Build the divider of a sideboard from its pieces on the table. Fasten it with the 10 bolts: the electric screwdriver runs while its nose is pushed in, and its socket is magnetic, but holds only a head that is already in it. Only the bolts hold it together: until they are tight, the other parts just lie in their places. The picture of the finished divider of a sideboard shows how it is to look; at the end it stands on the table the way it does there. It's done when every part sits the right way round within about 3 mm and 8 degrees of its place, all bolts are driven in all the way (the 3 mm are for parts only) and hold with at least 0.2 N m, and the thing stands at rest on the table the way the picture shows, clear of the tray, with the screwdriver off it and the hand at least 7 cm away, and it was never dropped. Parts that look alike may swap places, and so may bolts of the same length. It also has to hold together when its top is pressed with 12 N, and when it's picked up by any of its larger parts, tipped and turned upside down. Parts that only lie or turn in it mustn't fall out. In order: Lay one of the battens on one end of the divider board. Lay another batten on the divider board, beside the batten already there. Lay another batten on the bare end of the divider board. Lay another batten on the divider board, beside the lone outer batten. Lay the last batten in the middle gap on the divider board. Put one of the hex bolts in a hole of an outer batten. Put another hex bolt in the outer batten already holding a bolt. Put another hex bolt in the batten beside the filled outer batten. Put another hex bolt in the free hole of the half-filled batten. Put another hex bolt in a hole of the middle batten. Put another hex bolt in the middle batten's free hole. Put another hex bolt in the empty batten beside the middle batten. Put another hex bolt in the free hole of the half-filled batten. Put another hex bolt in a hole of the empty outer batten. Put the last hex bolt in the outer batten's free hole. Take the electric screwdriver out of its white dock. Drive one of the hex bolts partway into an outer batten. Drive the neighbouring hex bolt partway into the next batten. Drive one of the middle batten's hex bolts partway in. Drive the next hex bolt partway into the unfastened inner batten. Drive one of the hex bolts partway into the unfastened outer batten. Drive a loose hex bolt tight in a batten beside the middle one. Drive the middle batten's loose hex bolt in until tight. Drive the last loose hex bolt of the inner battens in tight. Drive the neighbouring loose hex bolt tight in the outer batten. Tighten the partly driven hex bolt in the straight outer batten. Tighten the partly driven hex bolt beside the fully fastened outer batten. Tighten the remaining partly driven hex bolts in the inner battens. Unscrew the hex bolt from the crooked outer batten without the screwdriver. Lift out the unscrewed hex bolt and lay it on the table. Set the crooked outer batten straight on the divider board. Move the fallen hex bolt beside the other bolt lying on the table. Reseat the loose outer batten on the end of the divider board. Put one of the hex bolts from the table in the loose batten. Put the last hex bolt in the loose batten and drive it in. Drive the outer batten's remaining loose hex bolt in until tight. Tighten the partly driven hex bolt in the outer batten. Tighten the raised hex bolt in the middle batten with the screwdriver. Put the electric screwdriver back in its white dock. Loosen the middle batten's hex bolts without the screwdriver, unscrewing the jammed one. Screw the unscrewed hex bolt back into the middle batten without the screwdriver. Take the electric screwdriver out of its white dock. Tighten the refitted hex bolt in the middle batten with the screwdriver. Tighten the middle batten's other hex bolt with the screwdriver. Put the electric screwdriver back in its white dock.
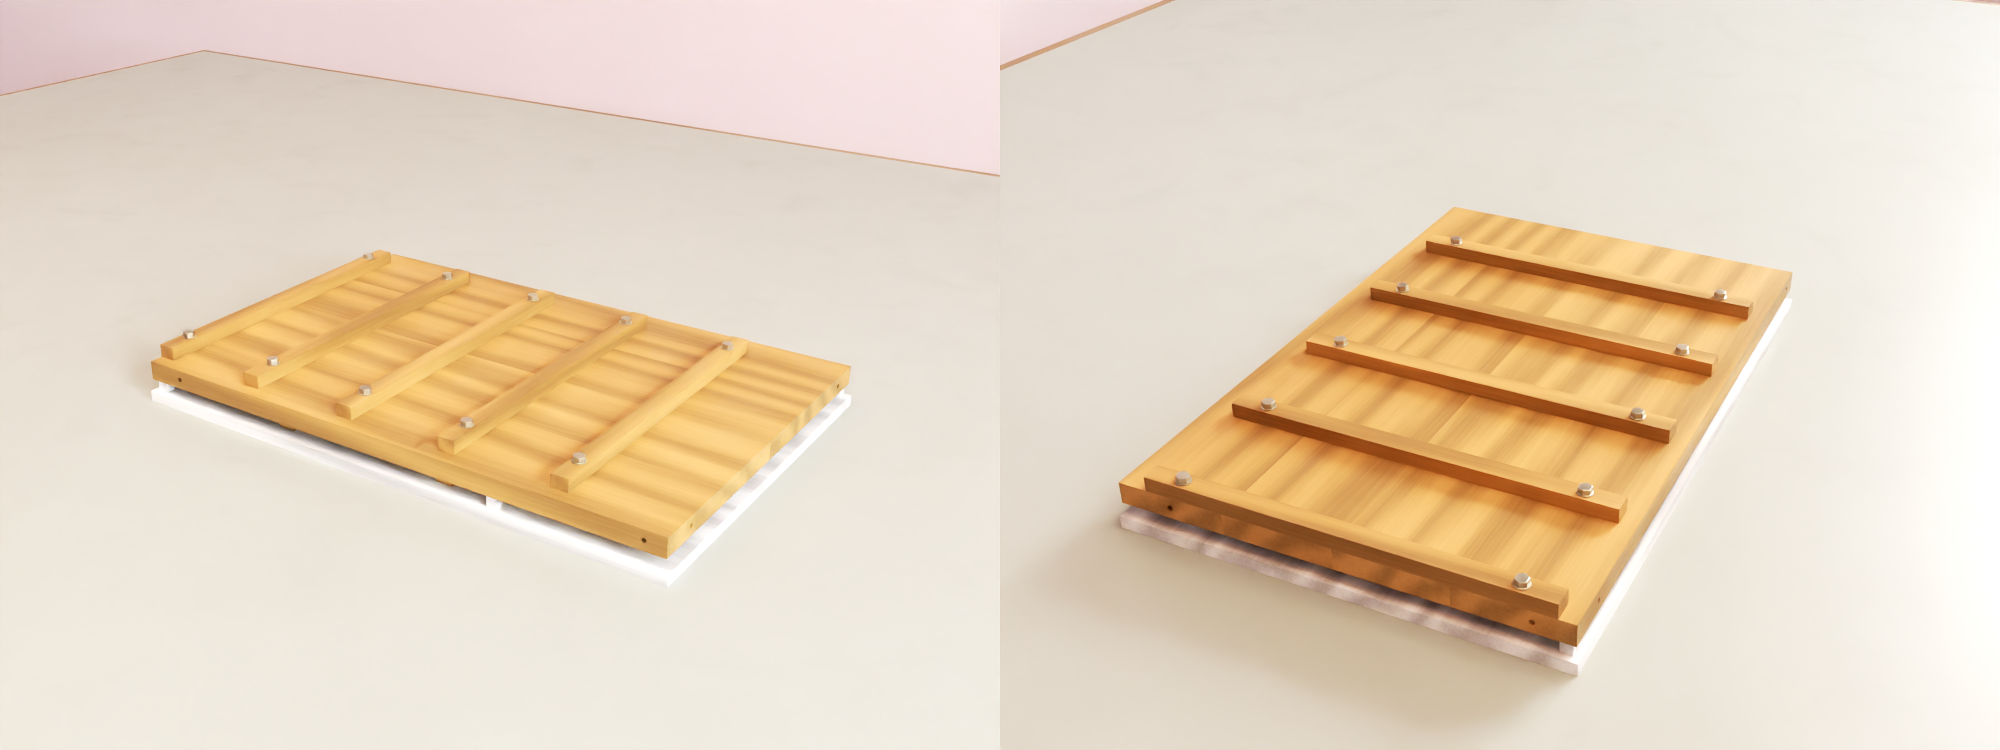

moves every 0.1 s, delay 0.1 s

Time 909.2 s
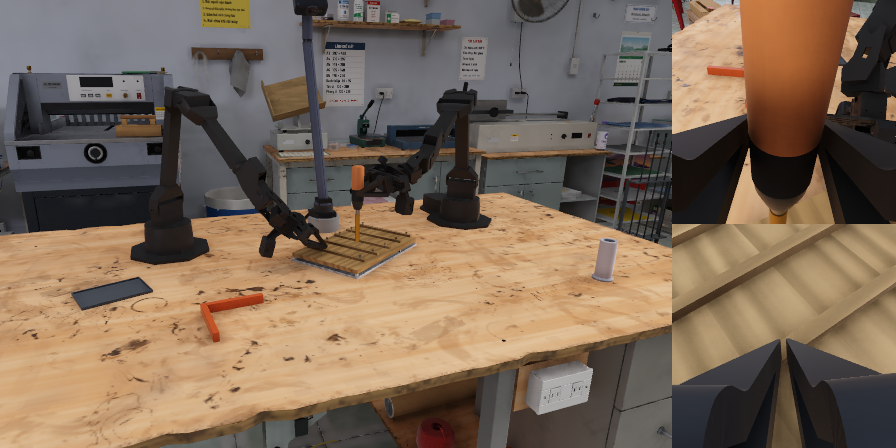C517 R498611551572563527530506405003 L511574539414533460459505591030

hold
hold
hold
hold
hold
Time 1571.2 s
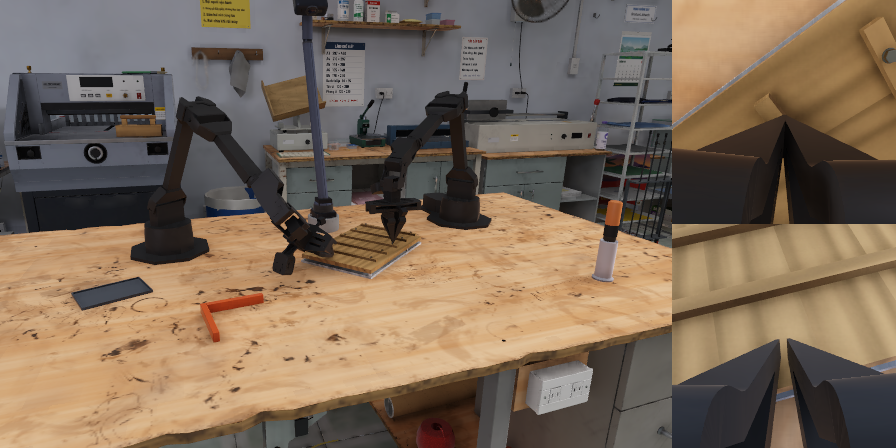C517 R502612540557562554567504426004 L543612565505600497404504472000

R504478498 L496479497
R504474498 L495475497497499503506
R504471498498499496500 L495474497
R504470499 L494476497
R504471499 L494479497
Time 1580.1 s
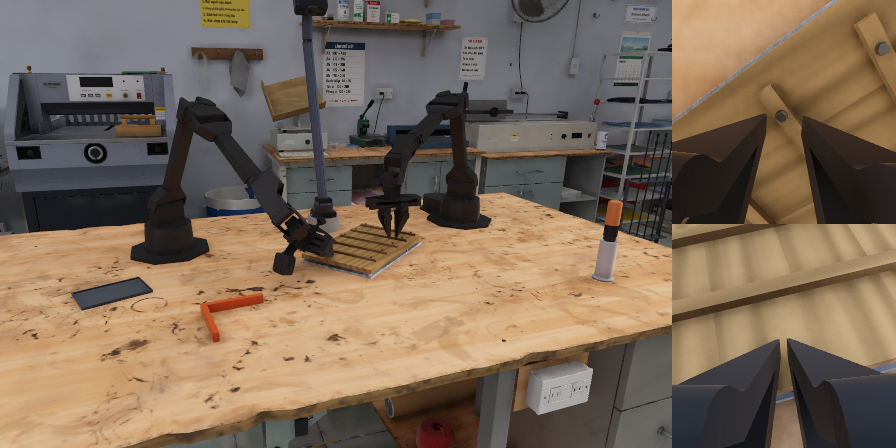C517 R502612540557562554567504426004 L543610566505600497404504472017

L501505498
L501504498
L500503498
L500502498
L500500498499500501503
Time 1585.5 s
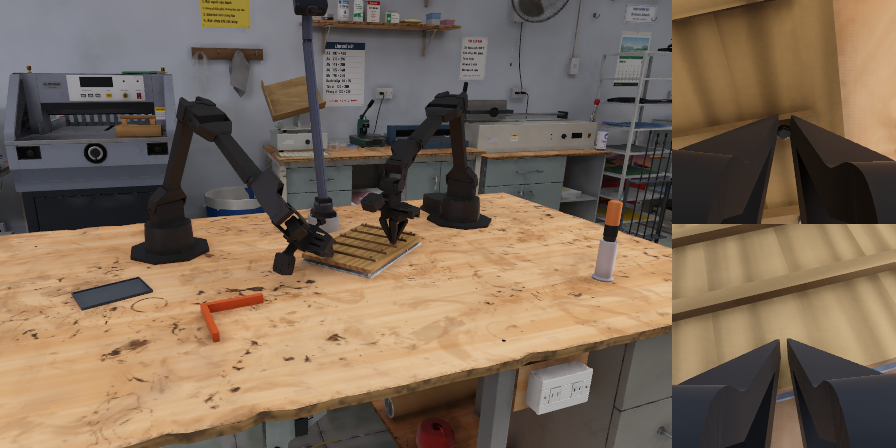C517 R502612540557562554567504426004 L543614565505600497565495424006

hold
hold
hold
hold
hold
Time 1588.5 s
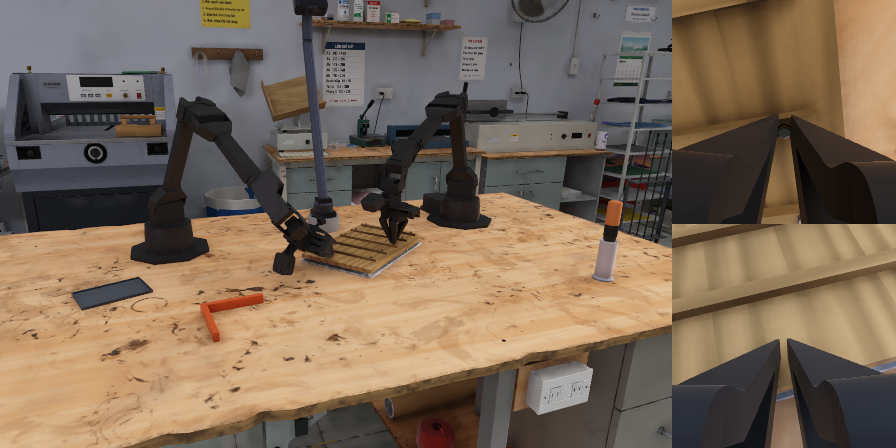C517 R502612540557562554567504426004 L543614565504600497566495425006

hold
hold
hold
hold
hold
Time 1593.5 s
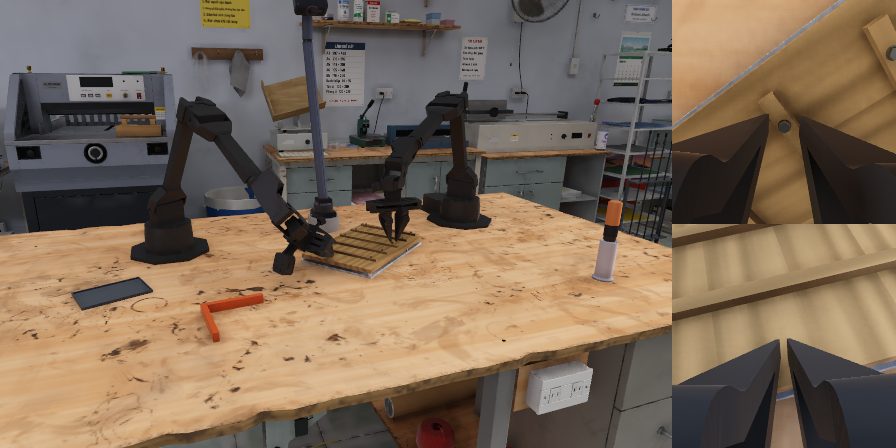C517 R502612540557562554567504426004 L543613566505600498404505472015

hold
L498497498499500501500
hold
hold
hold
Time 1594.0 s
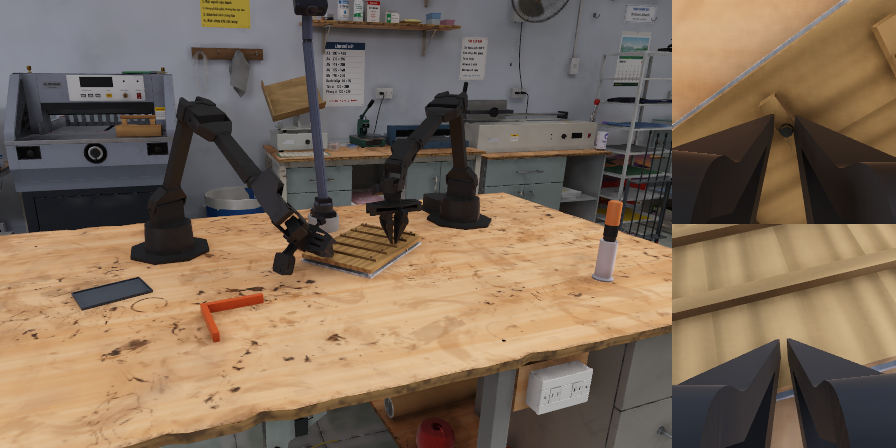C517 R502612540557562554567504426004 L543613566506600498404505472010

hold
hold
hold
hold
hold
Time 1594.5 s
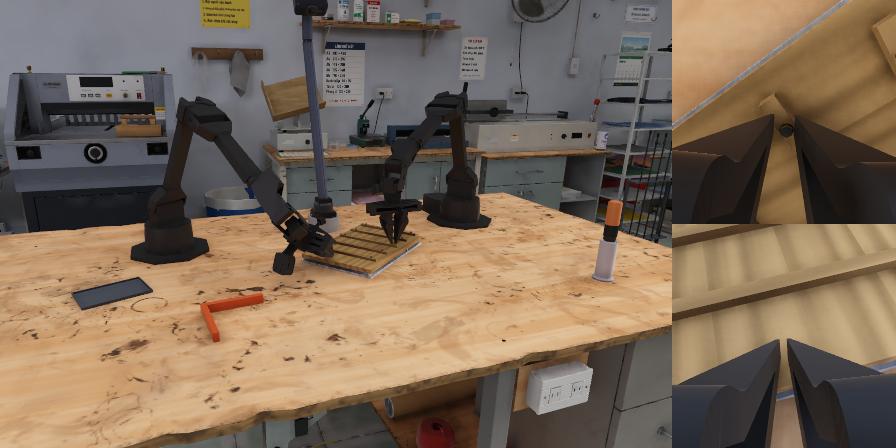C517 R502612540557562554567504426004 L543613566506600498404505472010

hold
hold
hold
hold
hold
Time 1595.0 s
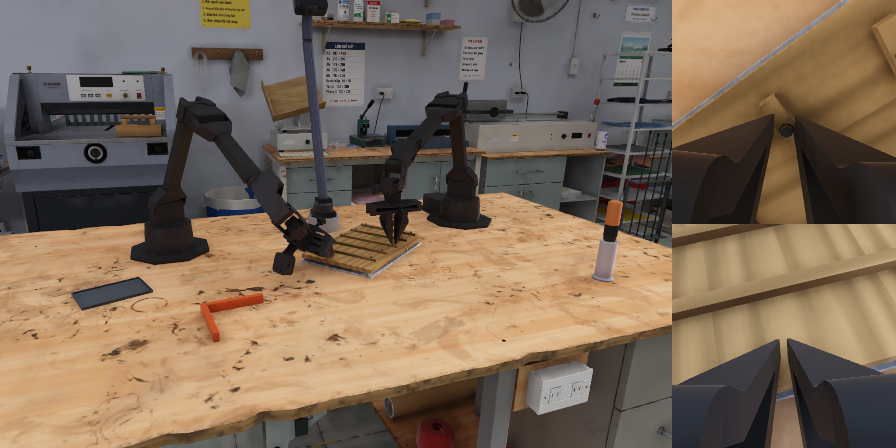C517 R502612540557562554567504426004 L543613566506600498404505472010

hold
hold
hold
hold
hold
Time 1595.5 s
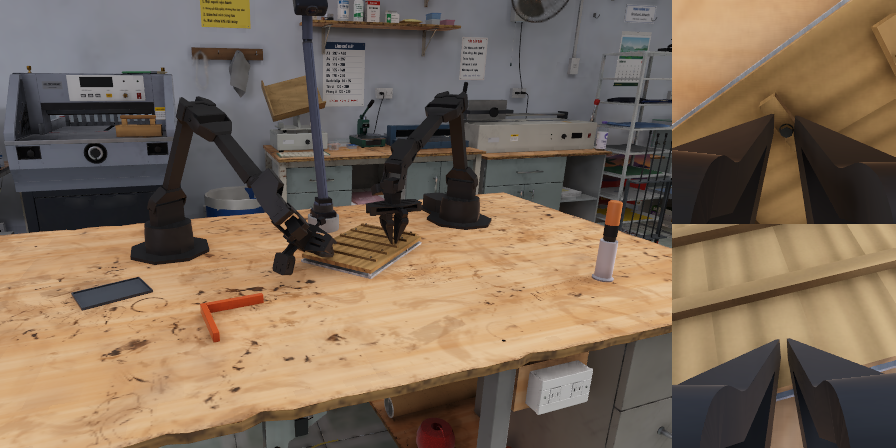C517 R502612540557562554567504426004 L543613566506600498404505472010

hold
hold
hold
hold
hold
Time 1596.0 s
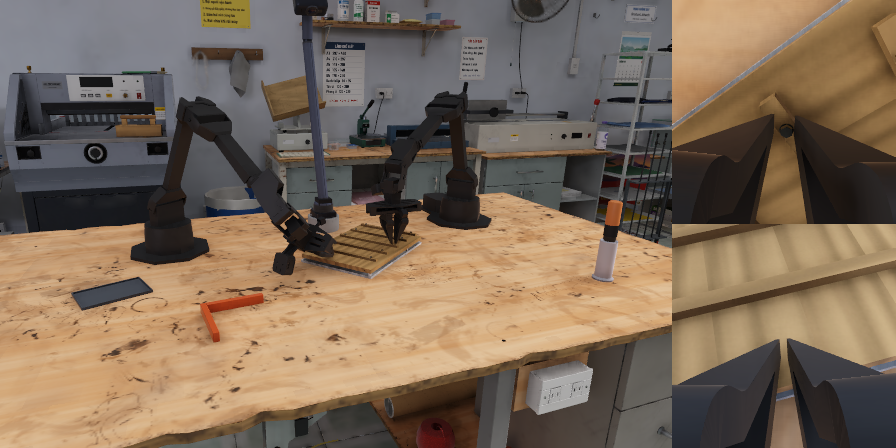C517 R502612540557562554567504426004 L543613566506600498404505472010

hold
hold
hold
hold
hold
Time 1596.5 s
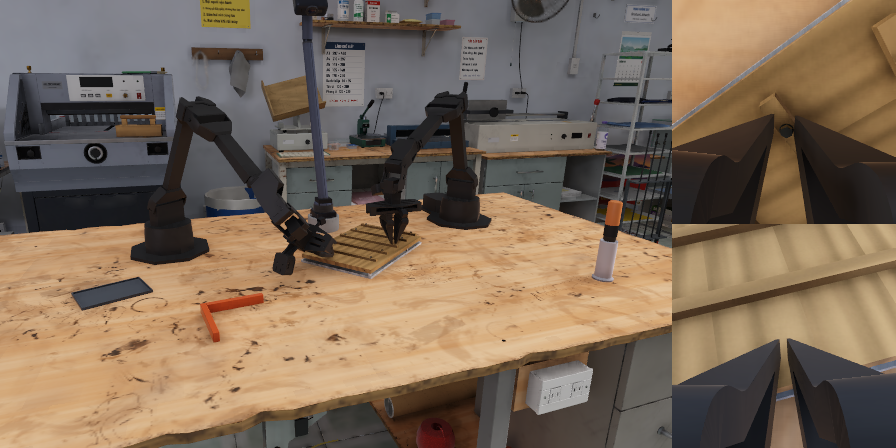C517 R502612540557562554567504426004 L543613566506600498404505472010

hold
hold
hold
hold
hold
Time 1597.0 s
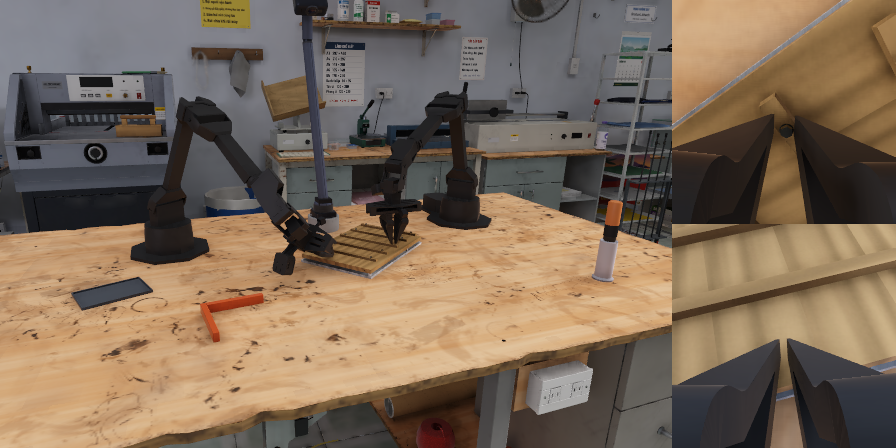C517 R502612540557562554567504426004 L543613566506600498404505472010

hold
hold
hold
hold
hold
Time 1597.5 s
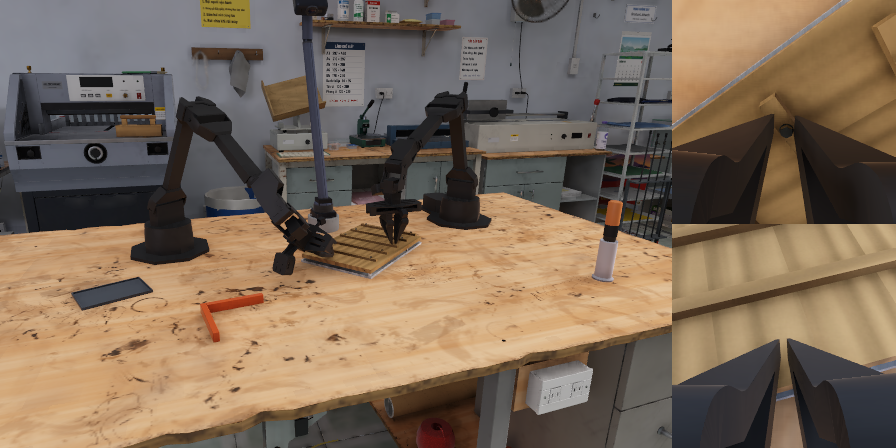C517 R502612540557562554567504426004 L543613566506600498404505472010

hold
hold
hold
hold
hold
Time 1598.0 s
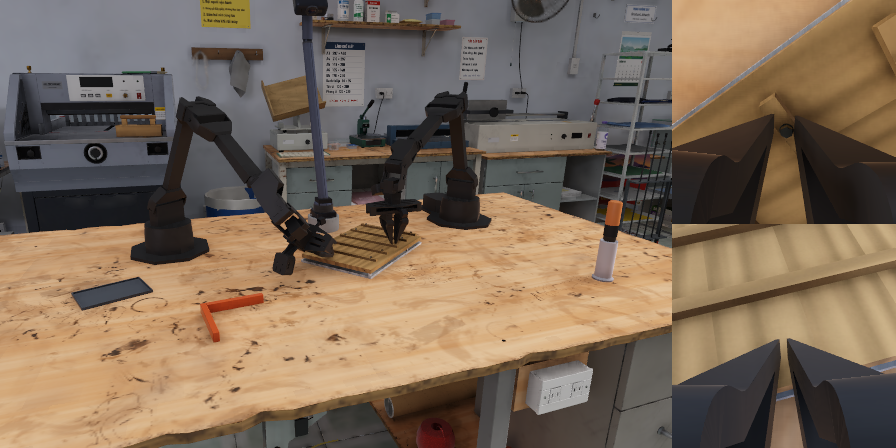C517 R502612540557562554567504426004 L543613566506600498404505472010

hold
hold
hold
hold
hold
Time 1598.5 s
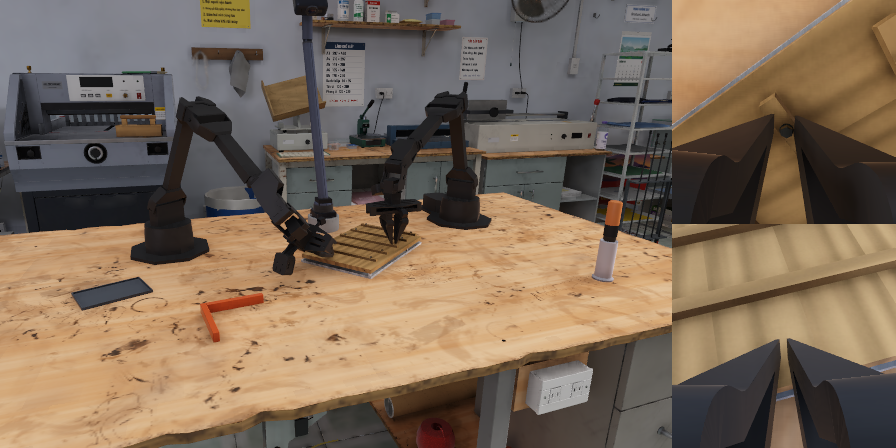C517 R502612540557562554567504426004 L543614566506600498404505472010

hold
hold
hold
hold
hold
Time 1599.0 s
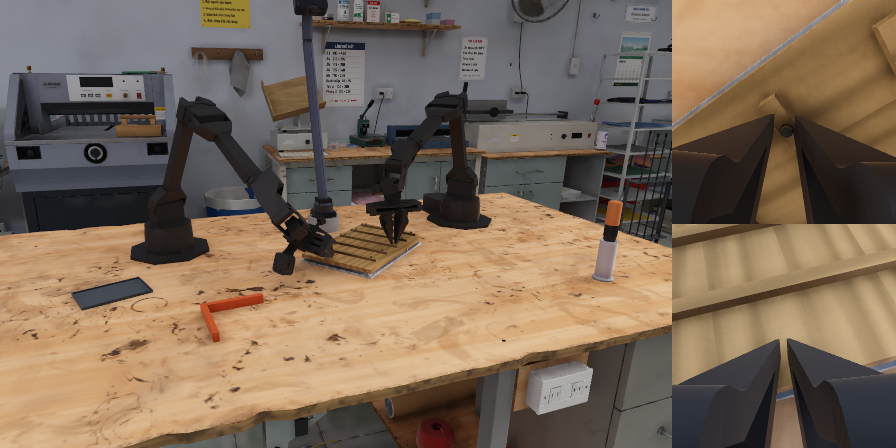C517 R502612540557562554567504426004 L543614566506600498404505472010

hold
L497492497498500502505
L496485496497501503500
L495480495
L495476494496501503497
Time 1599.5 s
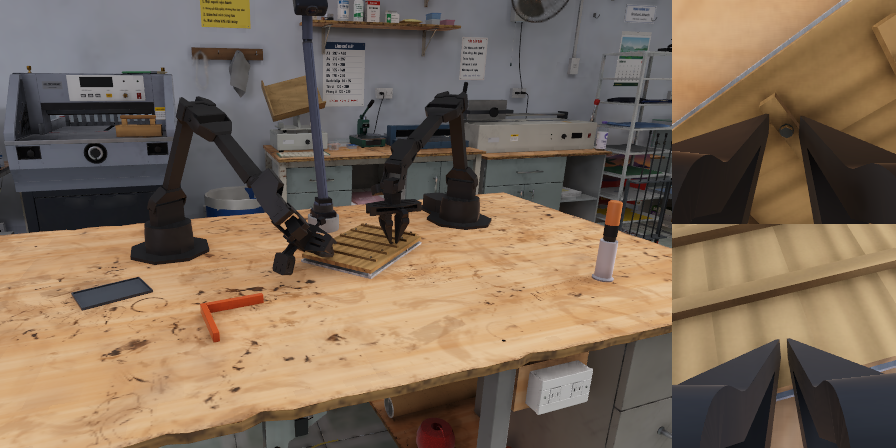C517 R502612540557562554567504426004 L543614566506600498404505472015

L495474494
L495475494
hold
L496480495496500503500
hold
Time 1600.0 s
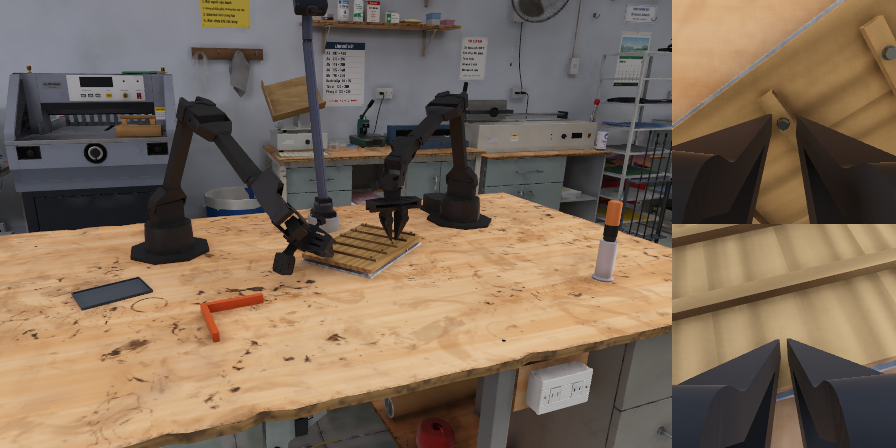C517 R502612540557562554567504426004 L543611565506600498404505472012

hold
hold
hold
hold
hold
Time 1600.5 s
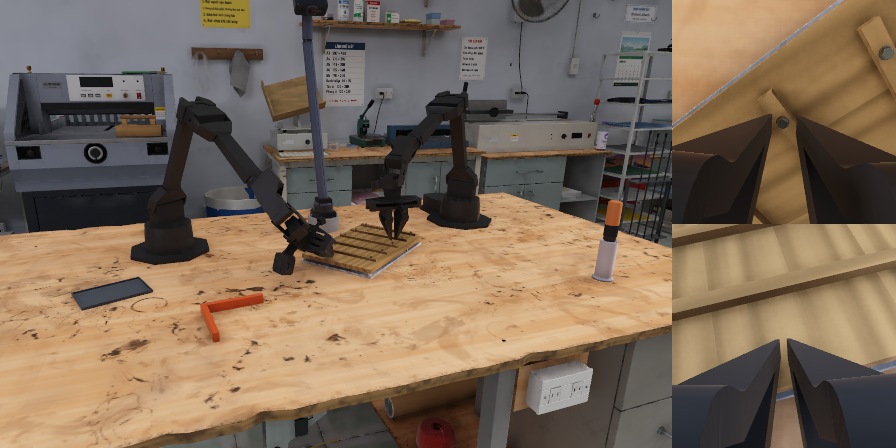C517 R502612540557562554567504426004 L543611565506600498404505472012

L497488497497500502500
L499495499499500501500
L499500500
L499502500
L499504500
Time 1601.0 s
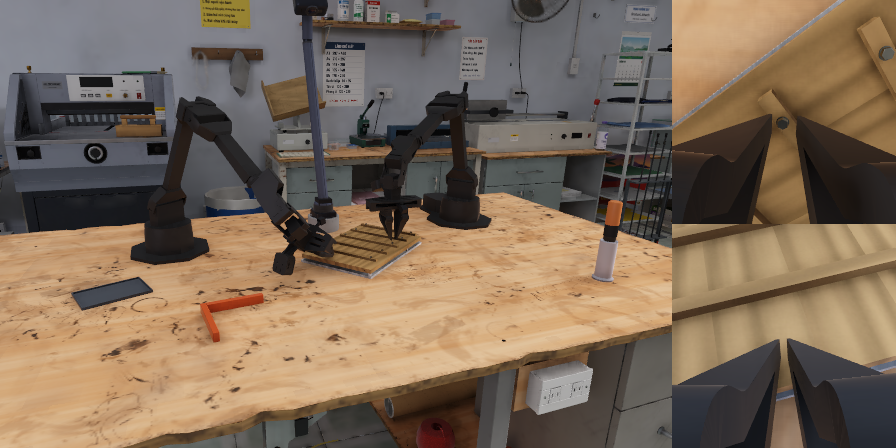C517 R502612540557562554567504426004 L543611565506600498404505472012

L499503499
L499503499499499501503
L499502499
L499499499499499501496
L498494498
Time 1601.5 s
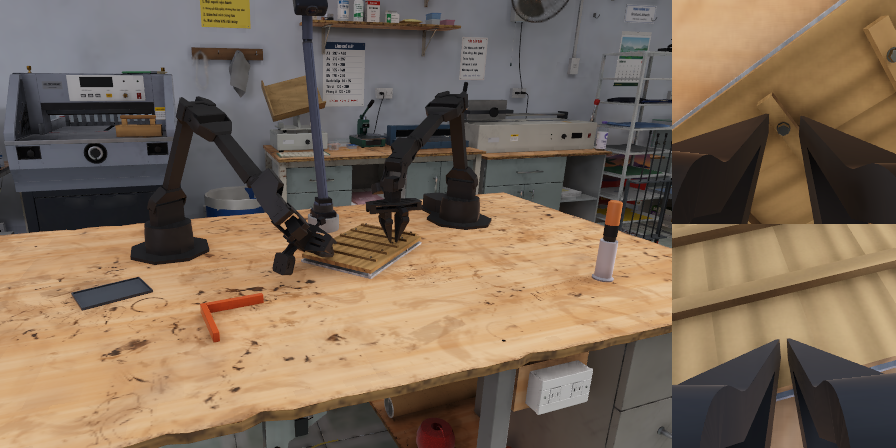C517 R502612540557562554567504426004 L543613565505600497404504472015

L498492497498500502500
hold
hold
hold
hold
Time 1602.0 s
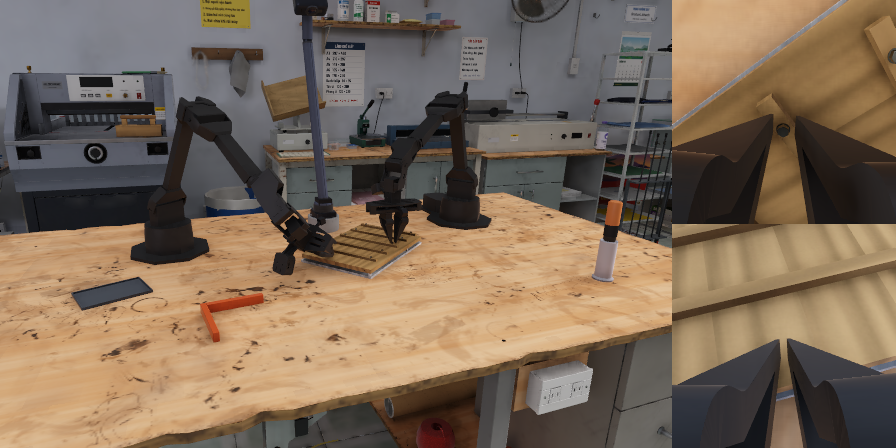C517 R502612540557562554567504426004 L543613565505600497404504472011

hold
hold
hold
hold
hold
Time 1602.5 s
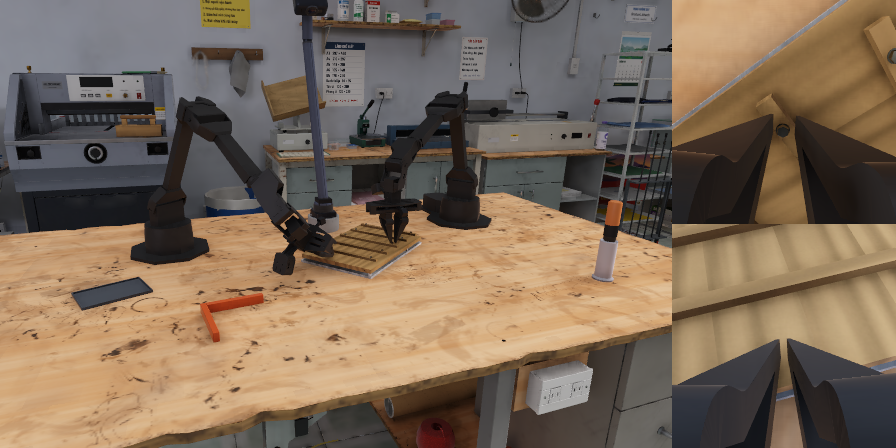C517 R502612540557562554567504426004 L543613565505600497404504472011

hold
hold
L498492497499500502489
hold
hold
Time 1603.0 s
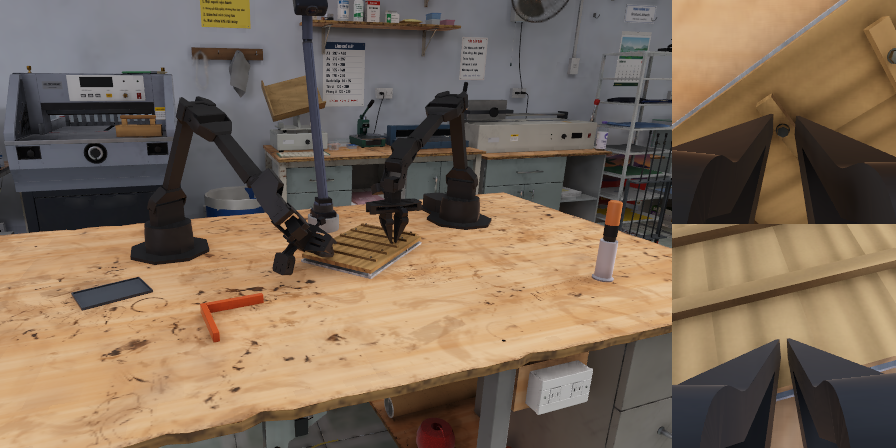C517 R502612540557562554567504426004 L543613565505600497404504472007

hold
hold
hold
L498493498
L498495499499500501500
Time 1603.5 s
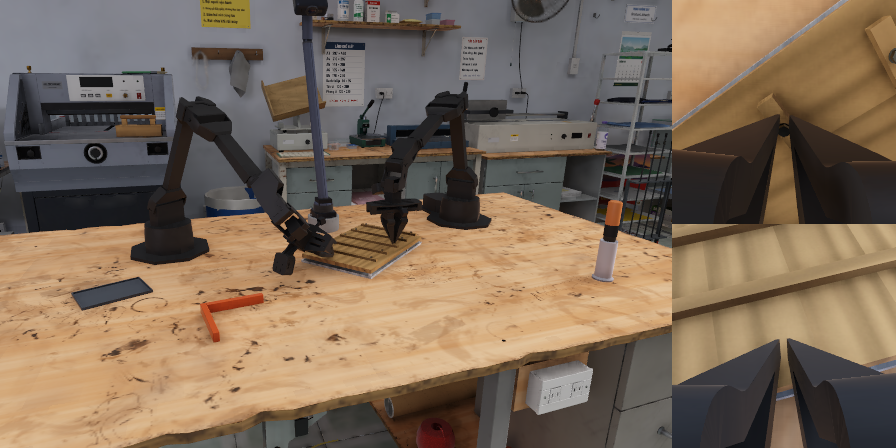C517 R502612540557562554567504426004 L543613565505600498404504472004

L499498500
L500502501500499500500
L501505502501499499500
L502507503
L502507503502500499500
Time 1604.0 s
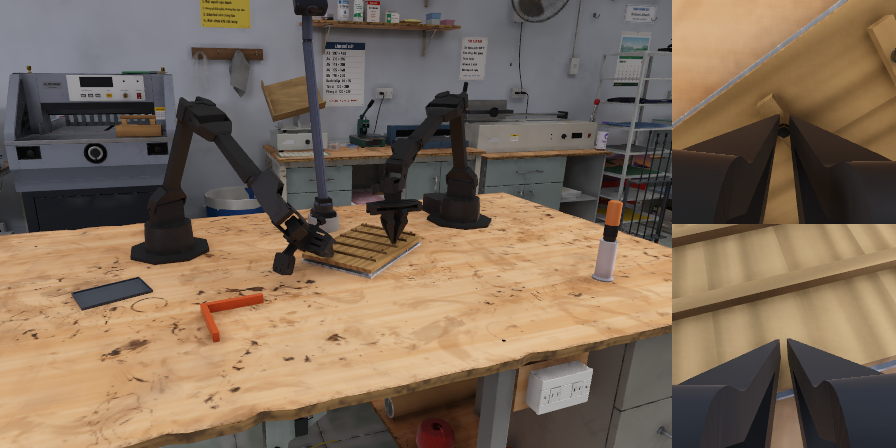C517 R502612540557562554567504426004 L543613566505600498404504471004

hold
hold
hold
hold
hold
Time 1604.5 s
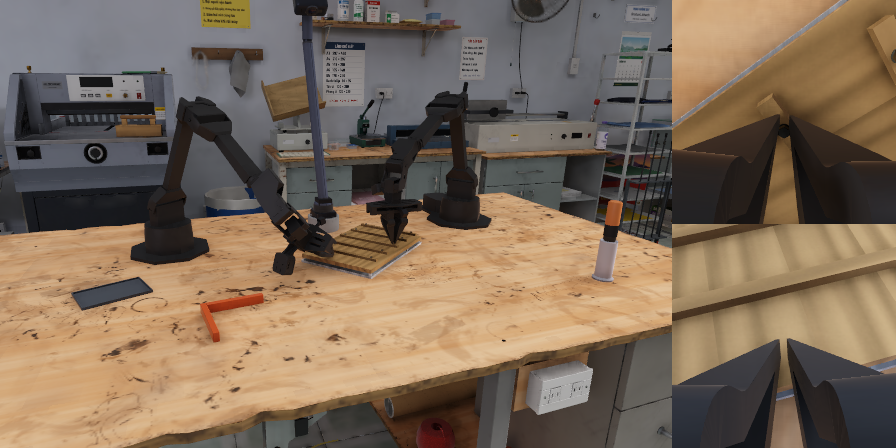C517 R502612540557562554567504426004 L543613566505600498404504471004

hold
hold
hold
hold
hold
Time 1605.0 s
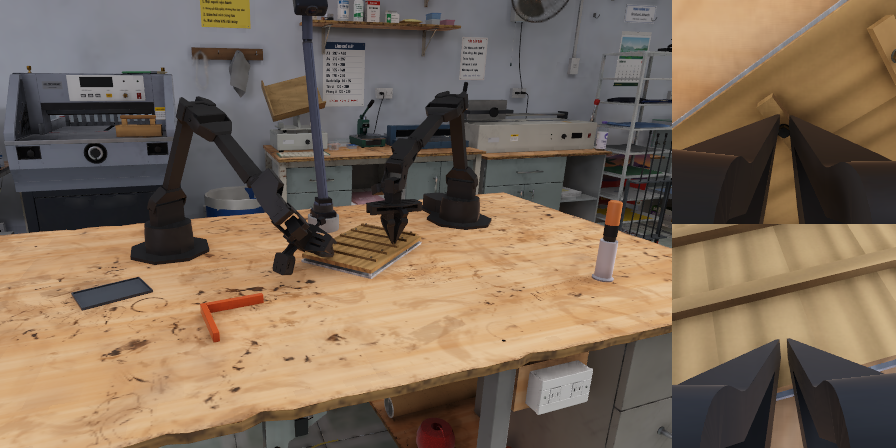C517 R502612540557562554567504426004 L543613566505600498404504471005

hold
hold
hold
hold
hold
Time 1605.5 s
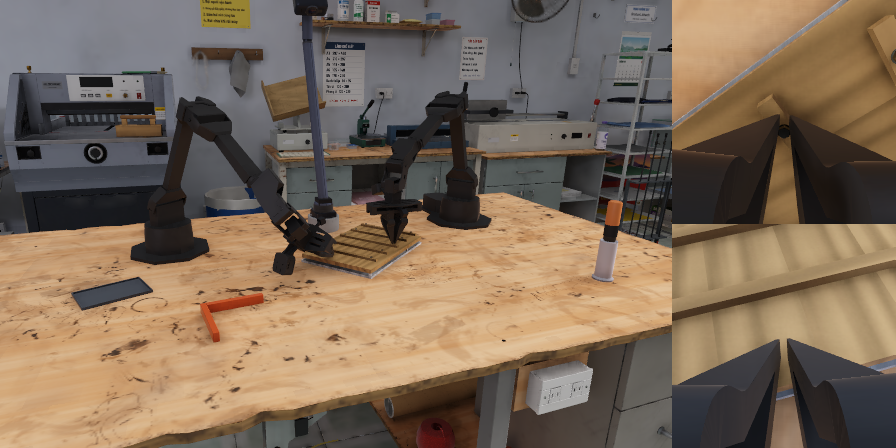C517 R502612540557562554567504426004 L543613566505600498404504472005

hold
hold
hold
hold
hold
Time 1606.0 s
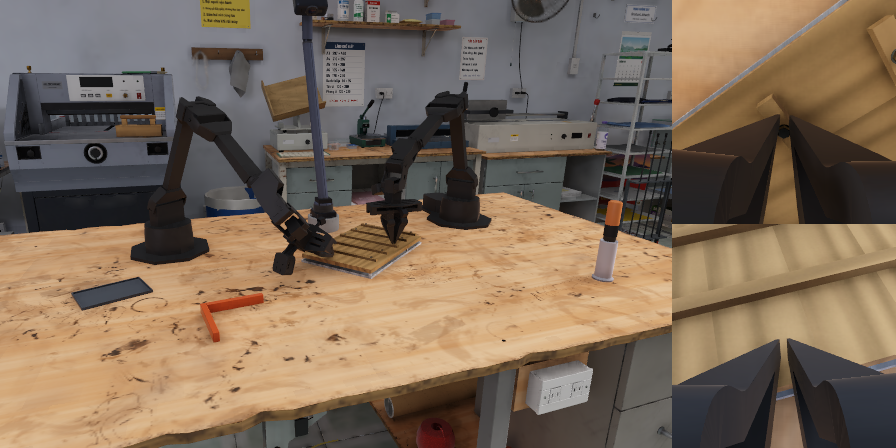C517 R502612540557562554567504426004 L543613566505600498404504472004

hold
hold
hold
R503492499499500498500 L498493497498500501500
hold
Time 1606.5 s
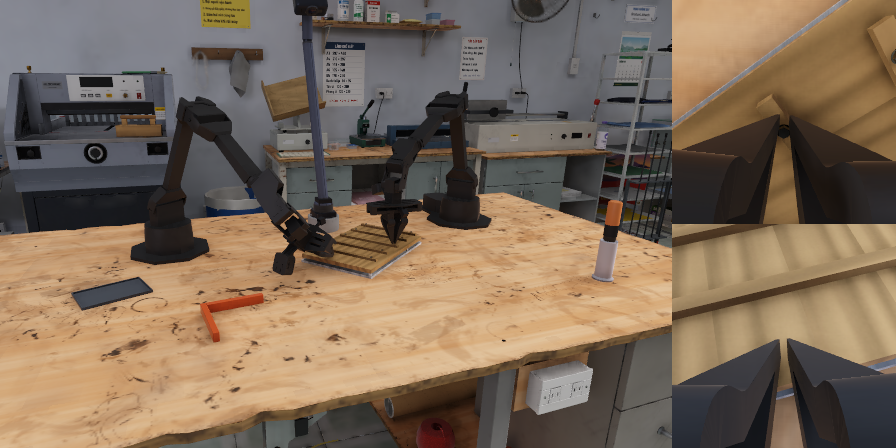C517 R502612540557562554567504426004 L543613566504600498404503471005

hold
hold
hold
hold
hold
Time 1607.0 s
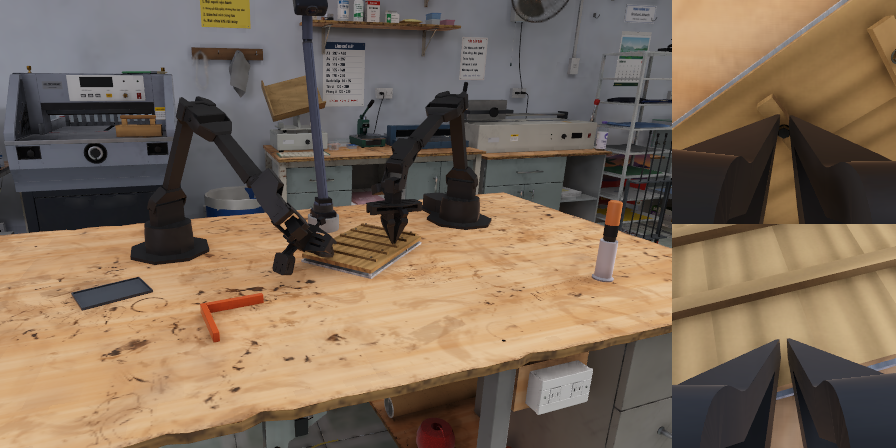C517 R502612540557562554567504425004 L543613566504600498404504471004

hold
hold
hold
hold
hold
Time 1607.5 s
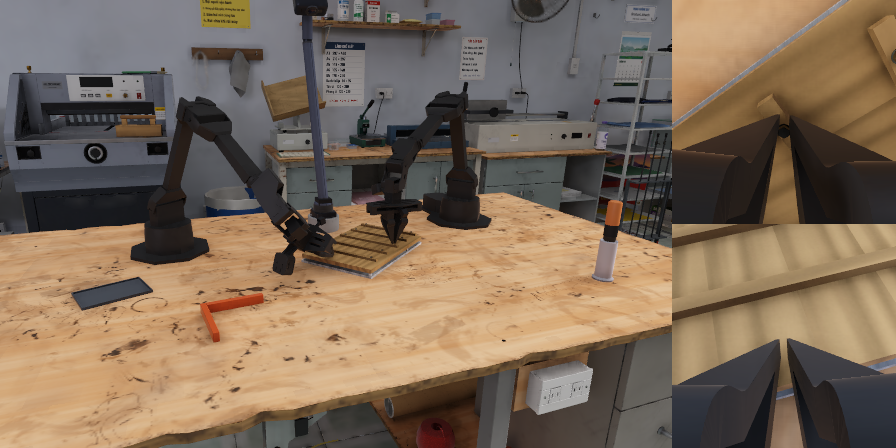C517 R502612540557562554567504425004 L543613566505600498404504471005

hold
hold
hold
hold
hold
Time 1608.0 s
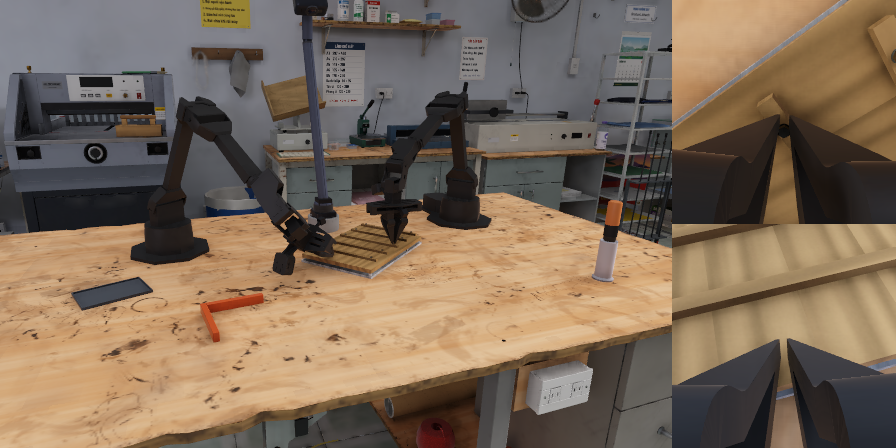C517 R502612540557562554567504425004 L543613566505600498404504471004

hold
hold
hold
hold
hold
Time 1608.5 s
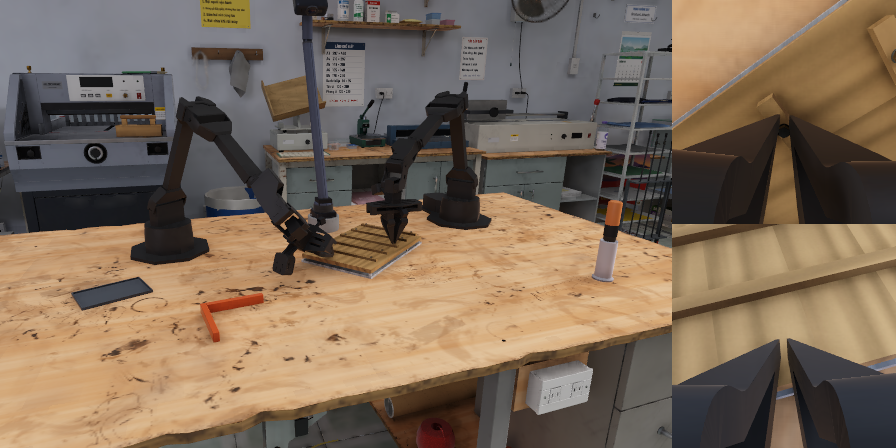C517 R502612540557562554567504425004 L543613566505600498404504471004

hold
hold
hold
hold
hold
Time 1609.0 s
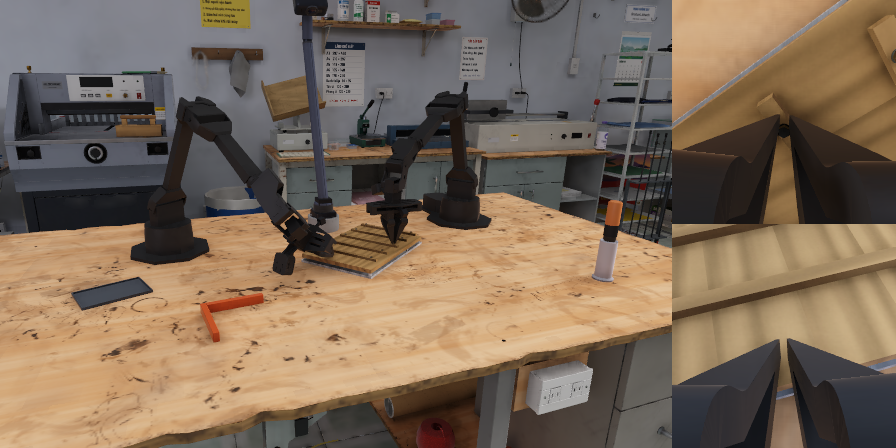C517 R502612540557562554567504426004 L543613566505600498404504471005

hold
hold
hold
hold
hold
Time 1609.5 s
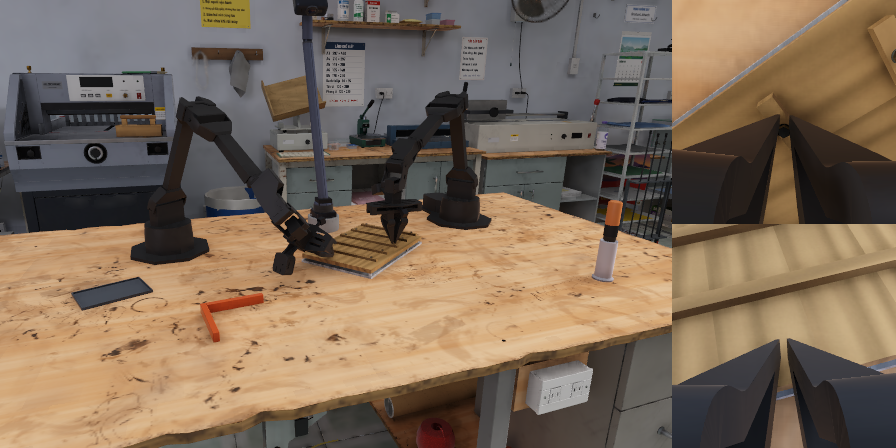C517 R502612540557562554567504426004 L543613566505600498404504471004

hold
hold
L497493498498496502500
L497493498497484502500
L497493498497475502500
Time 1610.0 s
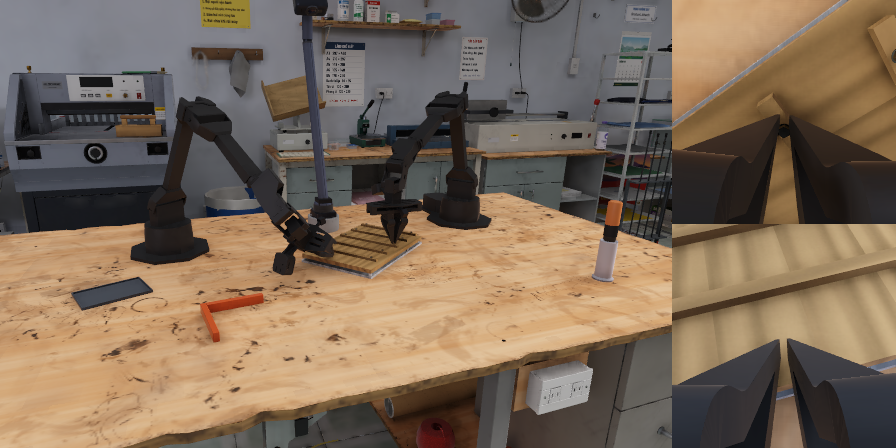C517 R502612540557562554567504426004 L543613566505600498404504471004

L498493498497478501500
hold
hold
hold
hold
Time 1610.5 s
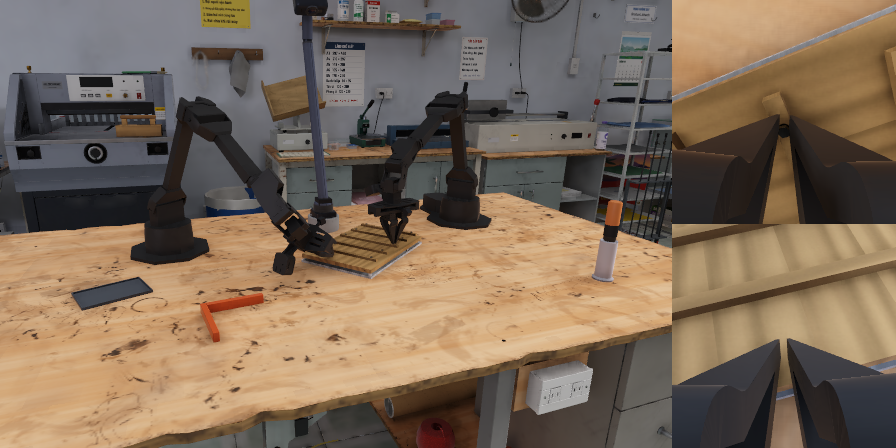C517 R502612540557562554567504426004 L543613566505600497413503450005

hold
hold
hold
L498493497
L498492497498500501500
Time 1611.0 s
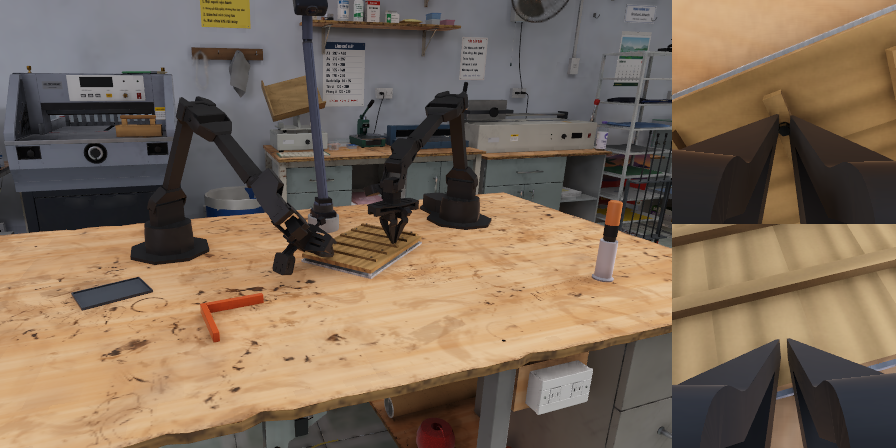C517 R502612540557562554567504426004 L543613566505600497413503450005

hold
R503492499
R503492499
hold
L498493497498497502500
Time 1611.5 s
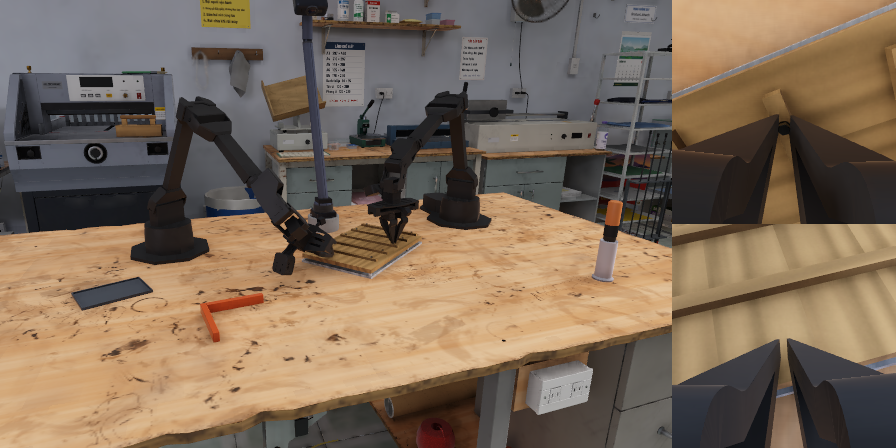C517 R502612540557562554567504425004 L543613566506600497413504451005

L498493497497479502500
L498493497495458502500
L498492497494440501500
L498493497494434501500
L498493497494433501500
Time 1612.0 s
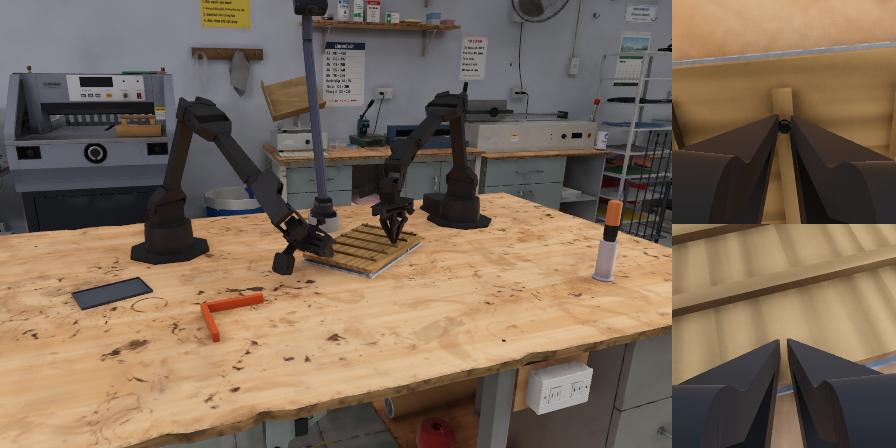C517 R502612540557562554567504425004 L543613566507600497447501415005

L497493497494434501500
L497494498494433501500
L497494498495434501500
L497494498496452501500
L497494499497475501500
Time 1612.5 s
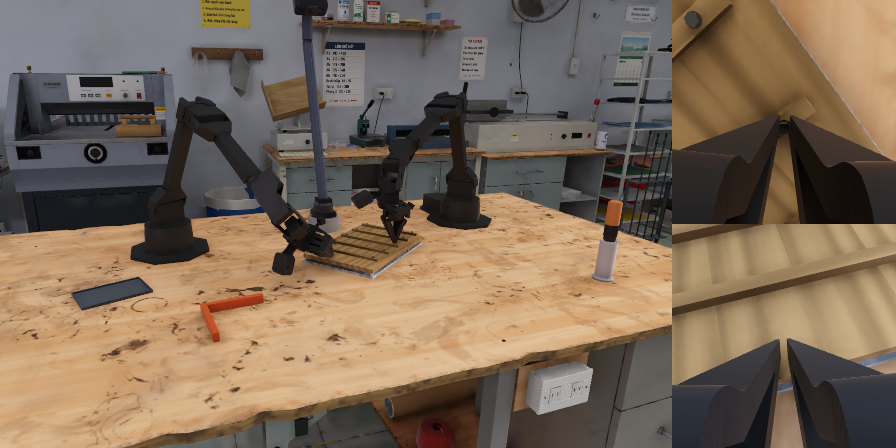C517 R502612540557562554567504425004 L544613566510599497532494406005

hold
L496494499499498501500
hold
hold
hold
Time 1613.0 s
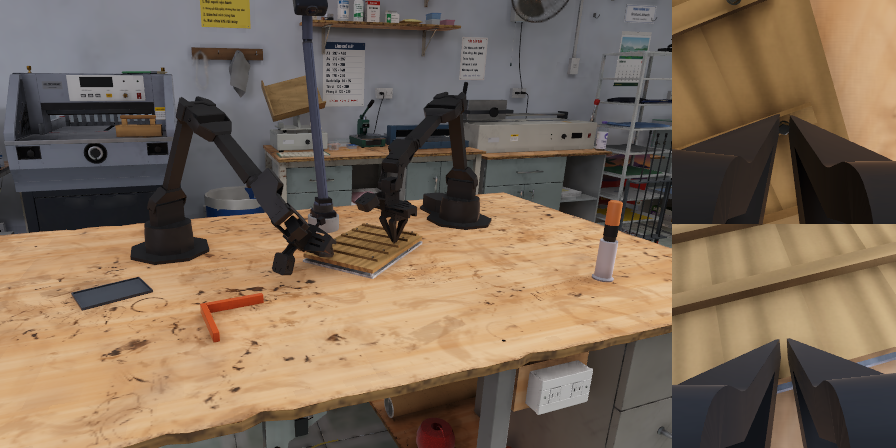C517 R502612540557562554567504425004 L544613566511599498553493415005

hold
hold
hold
hold
hold
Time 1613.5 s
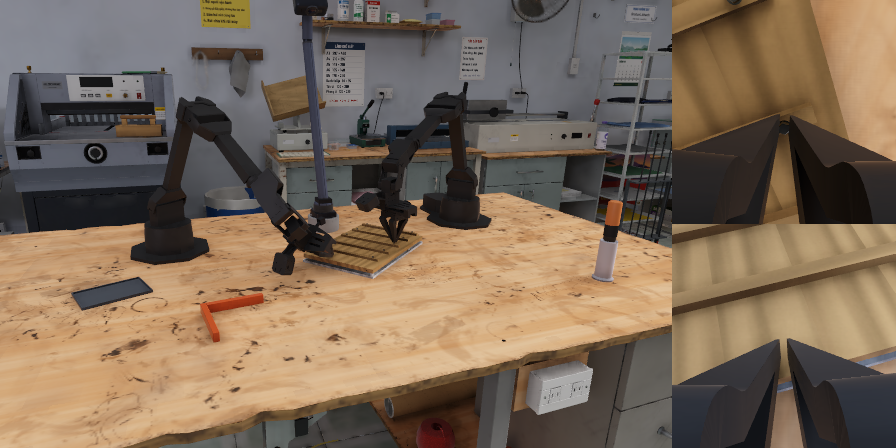C517 R502612540557562554567504425004 L544613566511599498553493415005

hold
hold
hold
hold
hold
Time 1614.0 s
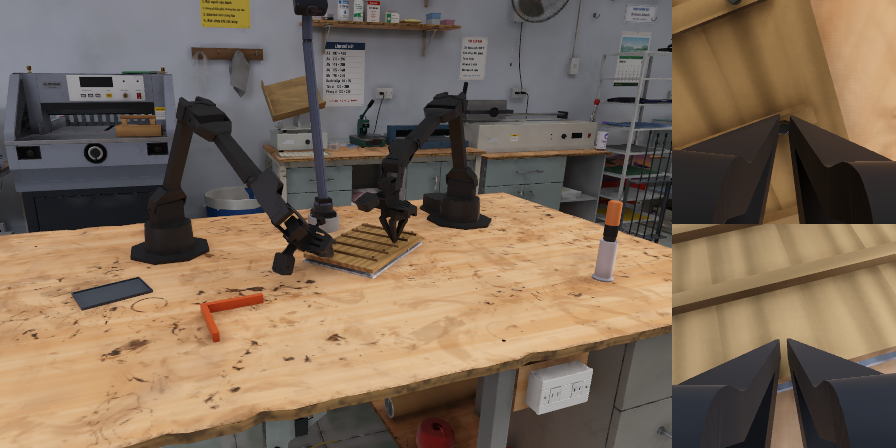C517 R502612540557562554567504425004 L544613566511599498553493416005

hold
hold
hold
hold
hold
